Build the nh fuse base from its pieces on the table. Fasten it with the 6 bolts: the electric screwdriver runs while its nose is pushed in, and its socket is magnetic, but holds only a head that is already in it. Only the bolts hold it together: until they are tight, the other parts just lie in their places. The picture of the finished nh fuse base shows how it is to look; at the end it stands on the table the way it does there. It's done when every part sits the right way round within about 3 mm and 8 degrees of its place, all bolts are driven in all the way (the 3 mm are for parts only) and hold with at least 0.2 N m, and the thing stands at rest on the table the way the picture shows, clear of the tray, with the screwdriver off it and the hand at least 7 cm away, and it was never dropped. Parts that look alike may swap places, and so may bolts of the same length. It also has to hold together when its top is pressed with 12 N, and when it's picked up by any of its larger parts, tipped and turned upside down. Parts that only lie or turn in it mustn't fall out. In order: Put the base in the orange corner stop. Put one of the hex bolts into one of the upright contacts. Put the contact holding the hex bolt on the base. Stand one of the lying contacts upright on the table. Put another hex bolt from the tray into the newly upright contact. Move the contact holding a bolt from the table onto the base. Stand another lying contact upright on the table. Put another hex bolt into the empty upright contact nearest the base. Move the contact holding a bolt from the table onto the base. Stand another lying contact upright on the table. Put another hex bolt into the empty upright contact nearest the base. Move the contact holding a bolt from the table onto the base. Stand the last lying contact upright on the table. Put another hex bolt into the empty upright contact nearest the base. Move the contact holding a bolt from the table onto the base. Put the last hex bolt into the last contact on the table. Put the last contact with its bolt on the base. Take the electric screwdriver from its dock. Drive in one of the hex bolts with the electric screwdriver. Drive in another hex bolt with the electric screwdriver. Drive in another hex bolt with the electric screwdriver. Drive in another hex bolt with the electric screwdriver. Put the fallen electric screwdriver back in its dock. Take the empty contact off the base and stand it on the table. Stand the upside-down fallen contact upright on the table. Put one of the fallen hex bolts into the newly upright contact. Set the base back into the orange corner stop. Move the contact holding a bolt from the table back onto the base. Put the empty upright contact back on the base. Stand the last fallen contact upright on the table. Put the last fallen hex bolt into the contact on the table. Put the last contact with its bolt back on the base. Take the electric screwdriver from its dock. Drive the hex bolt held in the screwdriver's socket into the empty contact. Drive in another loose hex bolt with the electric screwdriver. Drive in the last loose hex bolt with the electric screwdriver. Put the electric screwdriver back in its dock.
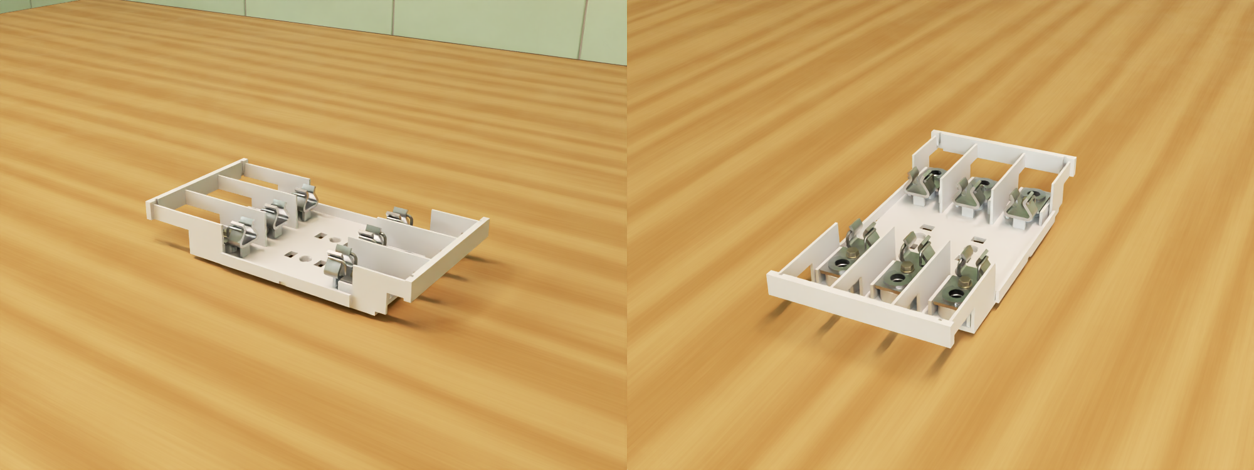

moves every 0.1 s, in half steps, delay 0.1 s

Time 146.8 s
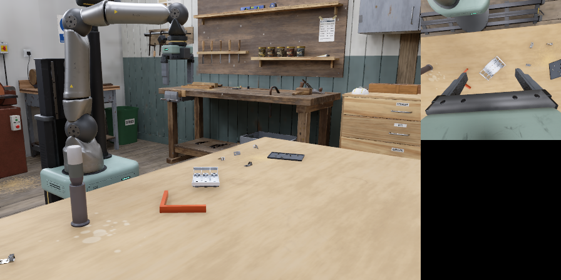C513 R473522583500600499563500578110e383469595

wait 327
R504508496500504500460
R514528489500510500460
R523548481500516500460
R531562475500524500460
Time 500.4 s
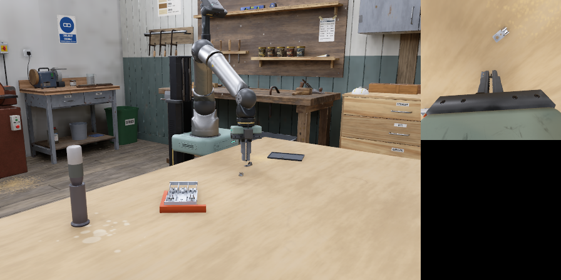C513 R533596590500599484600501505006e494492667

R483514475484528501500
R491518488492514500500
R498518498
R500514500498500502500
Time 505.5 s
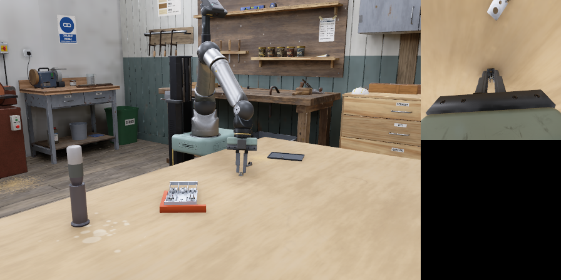C513 R529605585495597475599502487013e499495664

R500482500502484500500
R500480498508460500500
R498490498514434499500
R496498498516420503500
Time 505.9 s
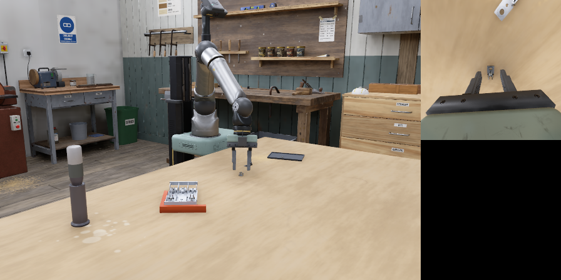C513 R530602585499597477600502503042e494495664

R498496498516414505500
R500498498514412507500e461542470
R498498496512412509500
R500498496513416511500
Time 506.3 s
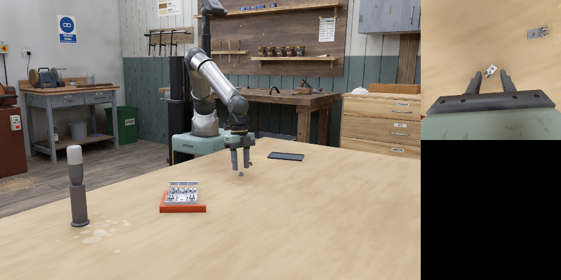C513 R529602584506599492577501563042e484503658

R500498498509422514500
R500500498505436512500
R500500498502454508500
R500502500502472506500
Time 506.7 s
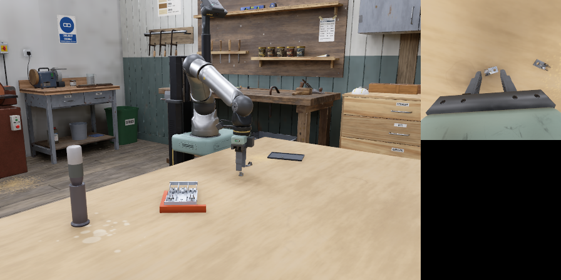C513 R529601584499600500529500596042e484509654

R500498500502484504500
R500498500500490502500
hold
R500502500500498500500
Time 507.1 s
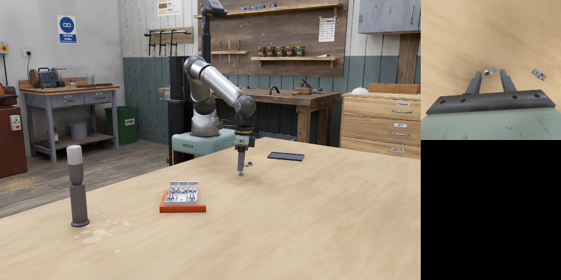C513 R529601584496600501513500599042e485510653

R500502500
hold
hold
hold
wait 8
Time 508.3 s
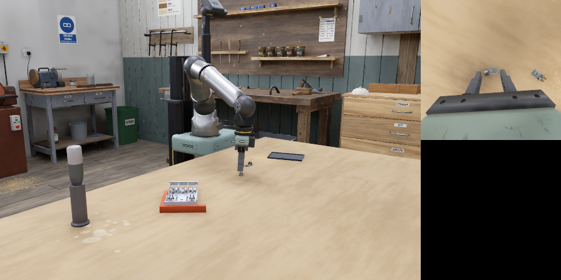C513 R529601584496600501512500599042e484510653

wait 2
R500508500
R502524500
R502532500
R500522500
hold
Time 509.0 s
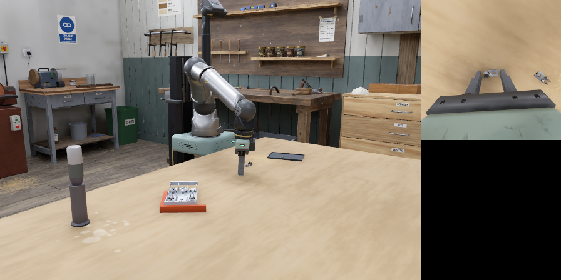C513 R529606584496600501512499599042e485512652

hold
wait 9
R500502500
R500504500
R502504500500500500497
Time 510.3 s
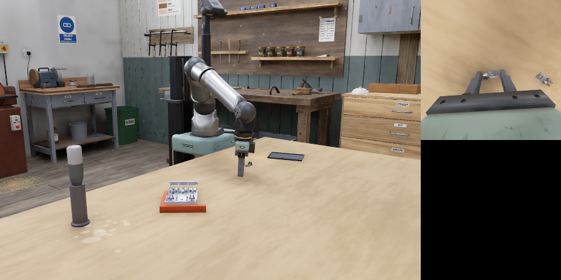C513 R529606584496600501512500599042e485512652

hold
R500502500500500500497
hold
R500502502500500500497
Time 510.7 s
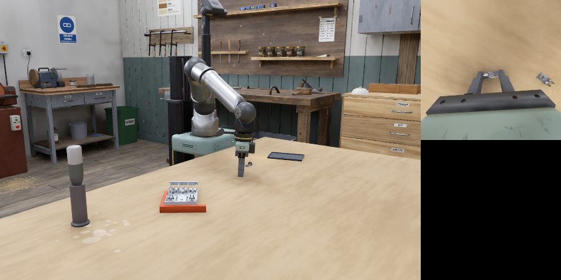C513 R529607584496600501513500599036e485512652

hold
R500502502500500500497
hold
R500502500
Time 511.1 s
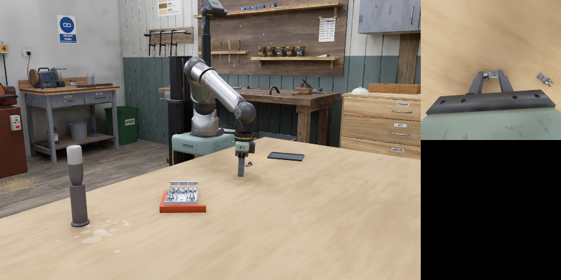C513 R529607584496600500513500599034e485512652

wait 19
R500490500
R500474500
R500454500
R500440502
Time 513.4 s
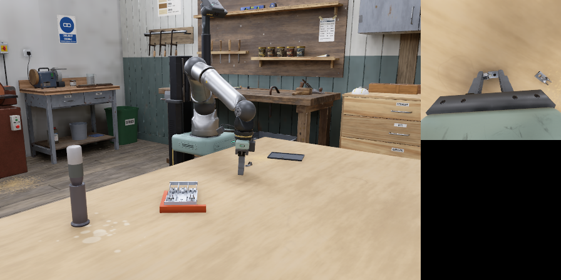C513 R529604584496600500513500599034e485511653

R500436500
R500444500
R500464498
hold
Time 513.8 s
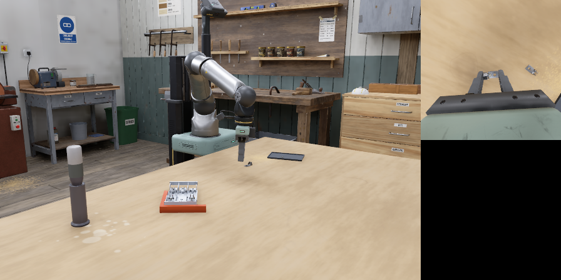C513 R529591584496600500513500599034e485505656

R502498500
hold
R500500500
hold
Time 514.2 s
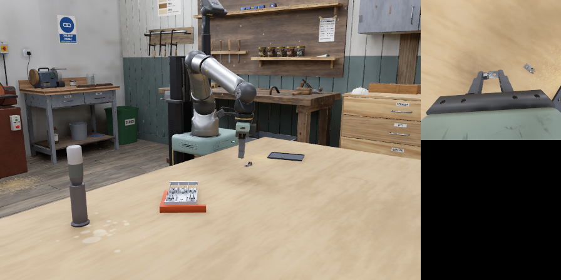C513 R529589584496600501513500599034e485505657

B500498500
B500490500
B499478500
B499466499
B499456499
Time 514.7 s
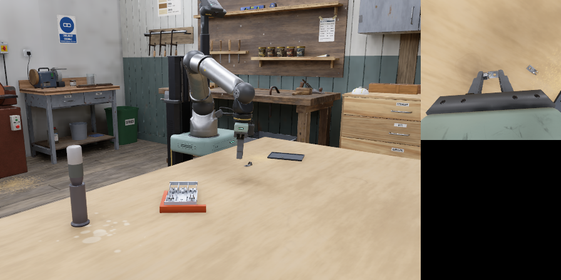C513 R526589580495600500513500599034e482505653

B498448500
B498442500
B498439499
B498438499
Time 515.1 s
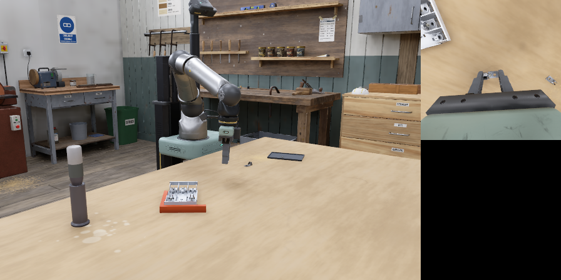C513 R509589560495600500513500599034e464505630

B498439499
B499442499
B499447499
B498455500
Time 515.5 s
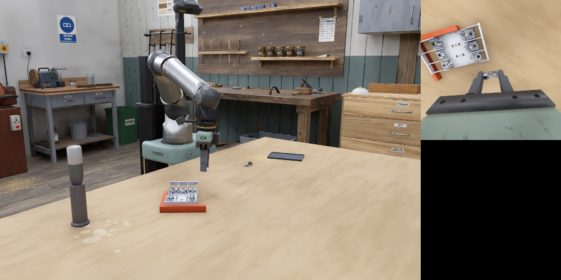C513 R494589541496600501513500599034e451505614

B499465500
B500476499
B500487499
hold
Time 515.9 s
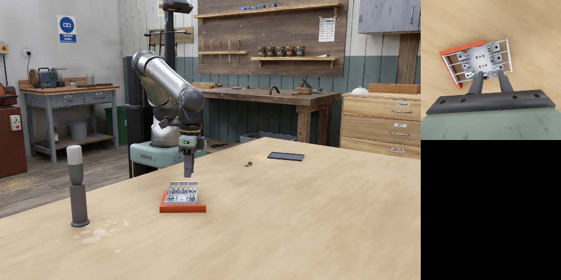C513 R483589528496600501513500599034e440505601

hold
hold
hold
hold
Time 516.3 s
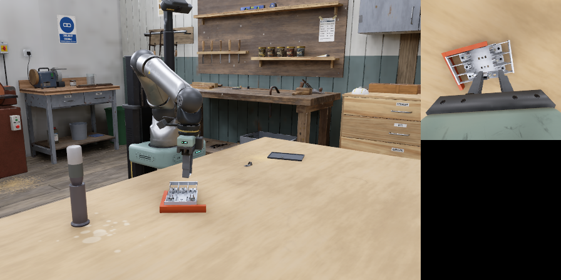C513 R483589528496600501513500599034e439505601

hold
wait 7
R506504510500492500500
R515510523500480500500
R517520525500478500500
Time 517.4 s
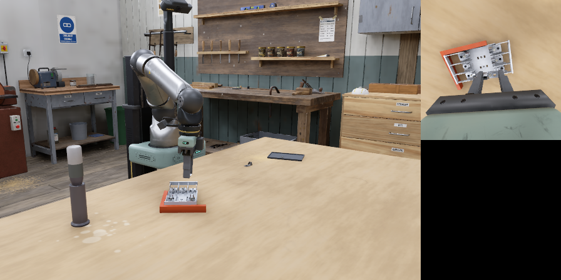C513 R484590529496600500509500600034e439504601

R513532519500482500500
R507534512500488500500
R504526504
R502518500
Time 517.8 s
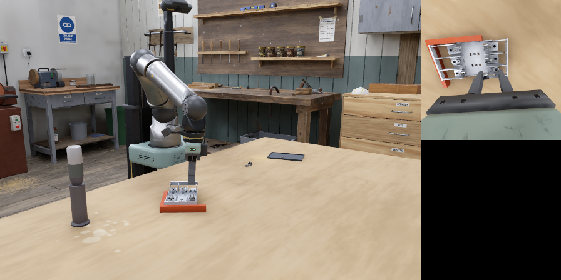C513 R486596533496600500497500600034e439504601

R502512500
hold
R500502500
hold
hold
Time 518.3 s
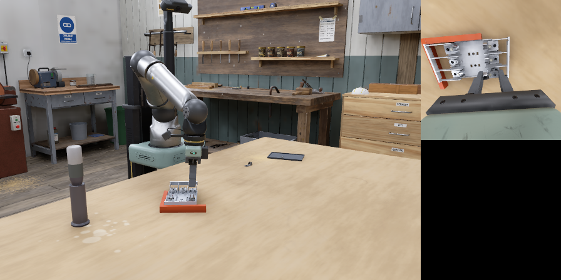C513 R486599533496600500497500600034e439505600

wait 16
R500502502
R498504506502500500500
R498504508504500500500e506496502
hold
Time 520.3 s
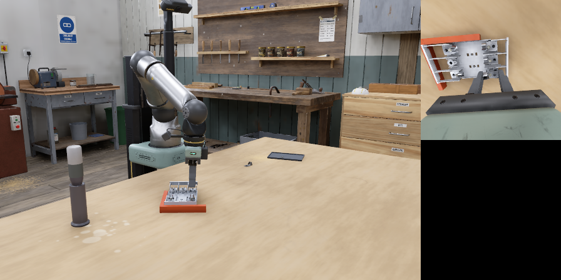C513 R486599534496600501497499600034e439505600

hold
hold
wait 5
R500504500
R500512500e506500500
